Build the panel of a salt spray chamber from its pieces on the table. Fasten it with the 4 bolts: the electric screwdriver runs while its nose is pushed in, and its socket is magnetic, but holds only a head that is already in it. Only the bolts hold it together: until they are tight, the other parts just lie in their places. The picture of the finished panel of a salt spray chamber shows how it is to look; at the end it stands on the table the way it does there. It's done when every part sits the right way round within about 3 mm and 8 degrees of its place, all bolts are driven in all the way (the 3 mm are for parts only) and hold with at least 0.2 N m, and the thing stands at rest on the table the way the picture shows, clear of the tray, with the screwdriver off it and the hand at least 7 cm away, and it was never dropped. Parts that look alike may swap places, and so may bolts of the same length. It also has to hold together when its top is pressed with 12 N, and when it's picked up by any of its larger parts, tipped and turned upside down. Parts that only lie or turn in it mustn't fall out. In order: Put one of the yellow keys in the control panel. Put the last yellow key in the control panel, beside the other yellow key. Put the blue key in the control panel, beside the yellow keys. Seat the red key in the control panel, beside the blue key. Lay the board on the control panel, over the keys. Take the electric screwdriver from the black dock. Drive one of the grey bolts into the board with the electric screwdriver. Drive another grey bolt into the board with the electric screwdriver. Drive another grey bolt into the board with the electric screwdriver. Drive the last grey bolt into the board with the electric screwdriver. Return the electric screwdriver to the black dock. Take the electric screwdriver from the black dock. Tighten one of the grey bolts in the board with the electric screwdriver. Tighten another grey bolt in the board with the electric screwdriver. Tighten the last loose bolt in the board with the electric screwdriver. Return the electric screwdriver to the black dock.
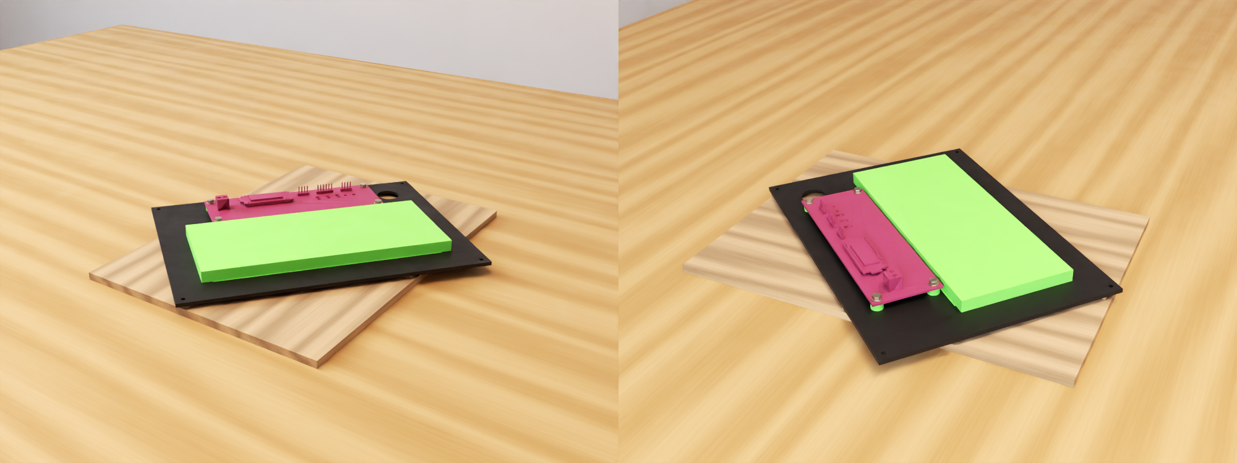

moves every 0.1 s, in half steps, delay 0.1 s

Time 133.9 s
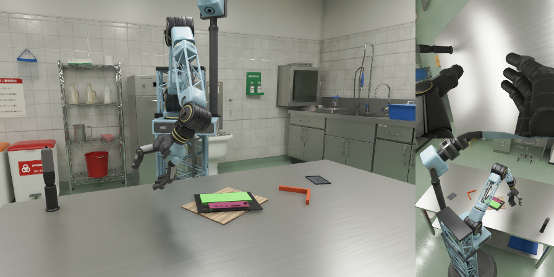C511 R448578492438575524578563504077t500446676i530546678m500547678r470546679e472444555

R398484496545466517500t500504499i500496499m500495499r500496499
R396490496547468517500t500508499i500495499m500494499r500495499
R396496498550470518500t500508499
R398504498550474518500t500503500i500503500m500503500r500503500
R398508498552476518500
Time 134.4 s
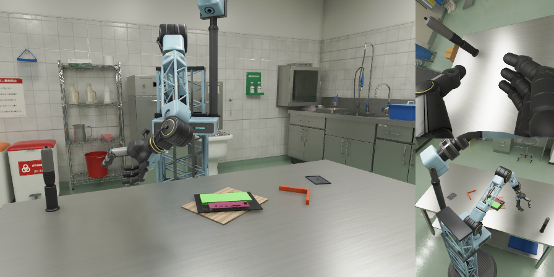C511 R420574491421553530560560553066t500452675i530542677m500541678r470541678e466452548

R398512498553478518500
R401514500553480518500
R403512499553484516500
R405506499555486515500
R406498497553488516500
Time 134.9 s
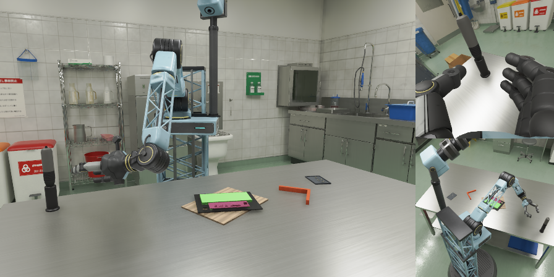C511 R391575490408522534539529587069t500452676i530546678m500545678r470545678e461468539

R409494502547492515500e472554480
R412494508539494514500
R419498515524496508500
R430504517511498504500
R440508520
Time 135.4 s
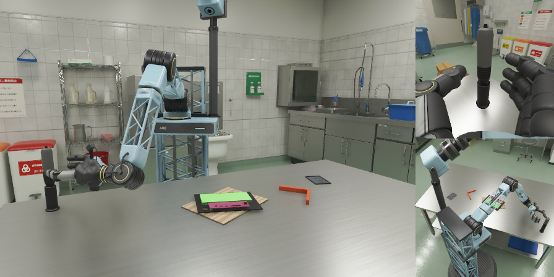C511 R370574491406501533533502594069t500452676i530546678m500545678r470545678e454480535

R444512519
R454510517500498500500e472502500
R466506514
R483502507
R496500503500500500500
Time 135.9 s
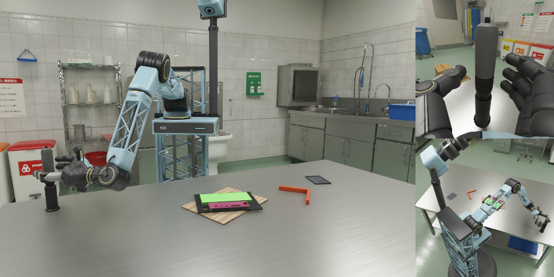C511 R356576496405500532532500595069t500452676i530546678m500545678r470545678e447481535

hold
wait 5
Rt500502500i500498500m500498500r500498500
R502502500t500505500i500495500m500495500r500495500
R502504502500502500500
Rt500505500i500495500m500495500r500495500
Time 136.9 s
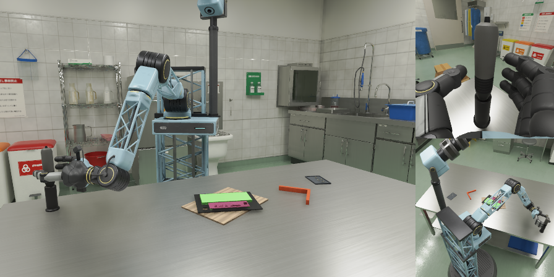C511 R356576496405500532532500595065t500455676i530543678m500543678r470543678e447481535

Rt500505500i500495500m500495500r500495500
Rt500505500m500495500r500495500
Rt500505500i500496500m500495500r500495500
Rt500505500i500496500m500495500r500495500
Rt500505500i500496500m500495500r500495500
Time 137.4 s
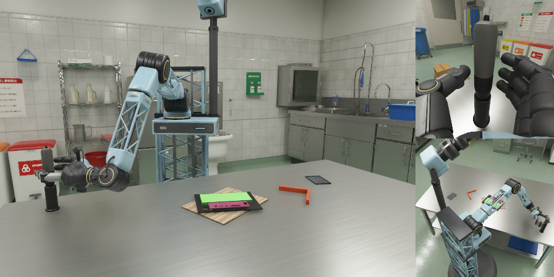C511 R356577496406500533533500594052t500461676i530537678m500536678r470536678e447482535

Rt500505500i500496500m500496500r500495500
Rt500505500i500496500m500496500r500495500
Rt500505500i500496500m500496500r500495500
Rt500505500i500496500m500496500r500495500
Rt500505500i500496500m500496500r500496500
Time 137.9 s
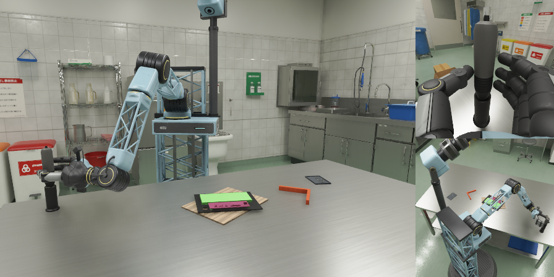C511 R356577496406500533533500594039t500467676i530531678m500530678r470529678e447482535

Rt500505500i500496500m500496500r500496500
Rt500499500i500496500m500496500r500501500
Ri500496500m500501500
Rt500507498i500498500m500497499r500496499
Rt500521493i500494498m500492497r500490497
Rt500532487i500488496m500485495r500484495
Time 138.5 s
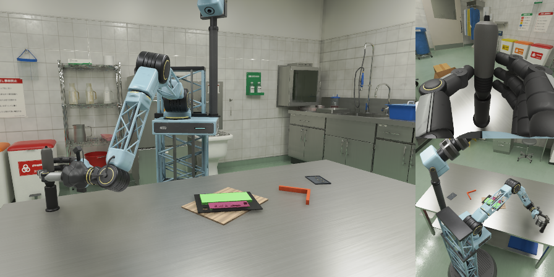C511 R356577496406500533533500594036t500468676i530527678m500527678r470527678e447482535

Rt500532487i500485495m500484495r500484495
Rr500484495
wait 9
R500498500
R502482500t500530488
R502462502
R502442502t500529488r500483495
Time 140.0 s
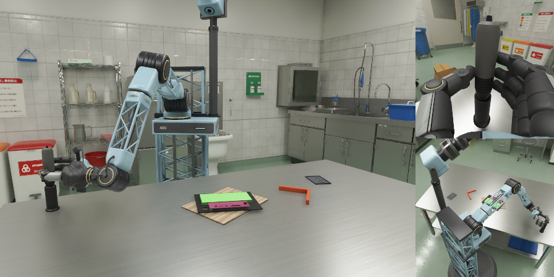C511 R356576496406500533533500594031t500472675i530527678m500526677r470526677e447481535

R500432502
R500428500
R502428502
R517432503501498496500e504438528
R537436504500496490500
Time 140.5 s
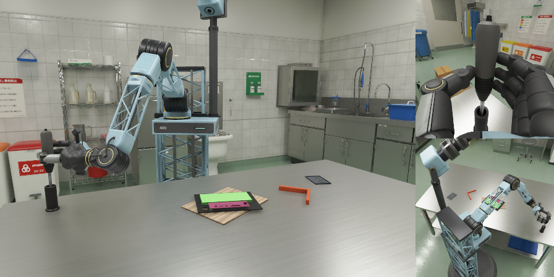C511 R357559496406500533533500594031t500472675i530527678m500526677r470526678e449468540

R564450510501496482500
R589470514500494476500
R604484516500492474500
R604488516500490474500
R602490516502490473500
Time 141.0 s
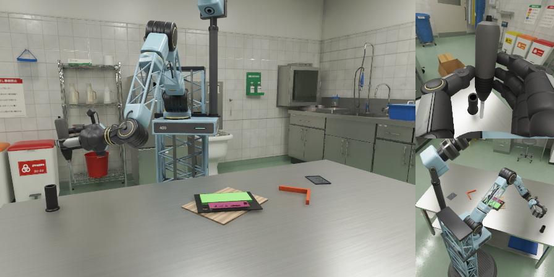C511 R372549498405514528527495596031t500472675i530527677m500526677r470526678e455447551

R602494516501492471500e514442546
R602496518500492474500
R601498522500490474500
R603502524502490473500
R603504524502490473500
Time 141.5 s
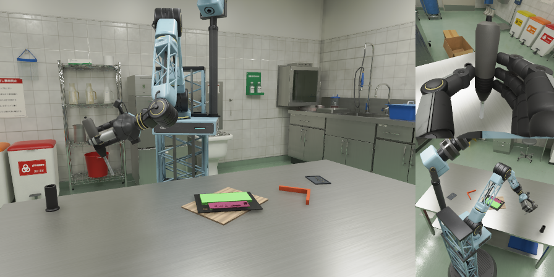C511 R399548503409536519516489598031t500472675i530527677m500526677r470526678e460432564

R601508520502490473500
R601510520502490475500
R601510520500490476500
R601512520500490476500
R599512523502490475500
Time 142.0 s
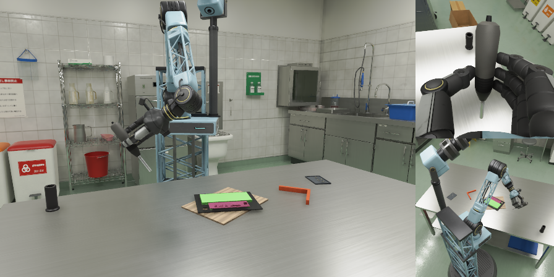C511 R429551509418557509501486599031t500472675i530527677m500526677r470526678e464423574

R599514525502490475500
R597516525500490476500r500483494
R596518527500490476500
R596520529502490475500
R596522531502488477500i500485495
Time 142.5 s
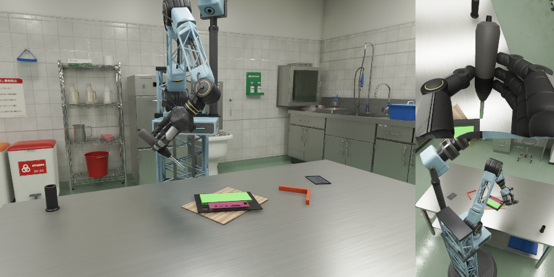C511 R452555515430572503490486598031t500472675i530527677m500526677r470526678e467417581

R594522531500488478500
R596524531500490478500
R594526531500490478500
R594528531500490478500
R595526533500488478500
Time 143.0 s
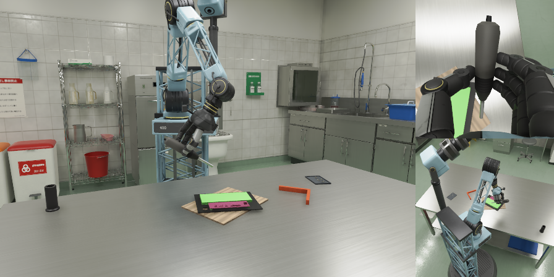C511 R478562523445584497477488597031t500472675i530527677m500526677r470526678e470415585

R595526535500488478500
R595528533500488478500
R595530533500490478500
R590532532500490478500
R584528531499490480500
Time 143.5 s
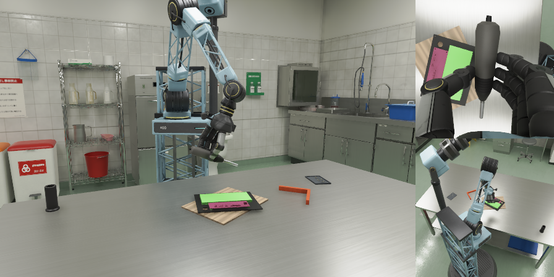C511 R505571533464593492464494593031t500472675i530527677m500526677r470526678e474416585

R565520524499492484500
R543512515500496490500
R521506507501498494500
hold
hold
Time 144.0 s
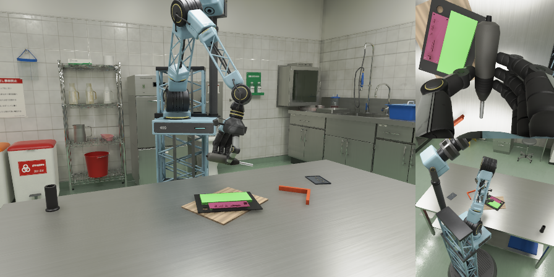C511 R520576539475596490458499591031t500472675i530527677m500526677r470526678e478417584

hold
hold
hold
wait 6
R514496500498496500500
R534494499494490501500
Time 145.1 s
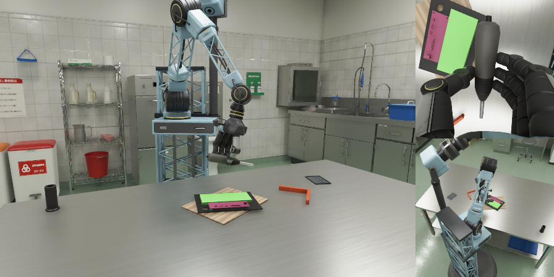C511 R520576539476597490458499591031t500472675i530527677m500526677r470526678e477417583

R561492498490484500500
R582492495488480500500
R594490495486476500500
R601490496484476501500
R603492498484476499500
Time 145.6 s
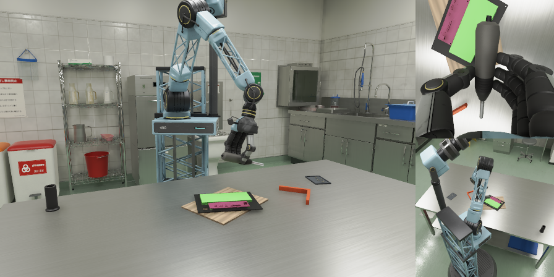C511 R537575538478595479445506583031t500472675i530527677m500526677r470526678e487419584

R602494502486474498500
R600498502486474498500
R596498505485474496500
R596502505485474496500
R598504504485474496500
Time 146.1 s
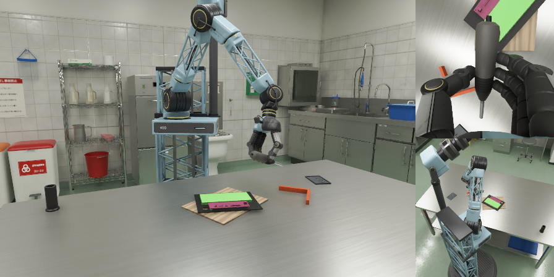C511 R561574537485592463430516569031t500472675i530527677m500526677r470526678e502423586

R598508506485476496500e555528501
R596512507485474496500
R594514507485474496500r500482494
R595514509485474496500
R595518513487474496500
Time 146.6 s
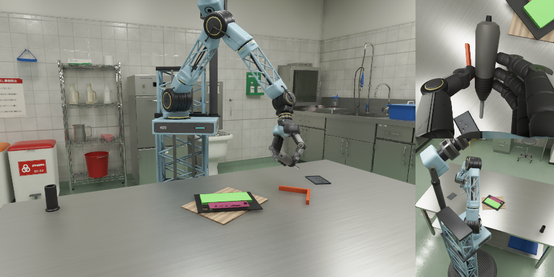C511 R590578539498586449415526546031t500472675i530527677m500526677r470526678e516431587

R596520515487474494500
R594522519487474494500
R591522524487474494500
R587520523489476496500t500528489
R580522521489478496500e543540505
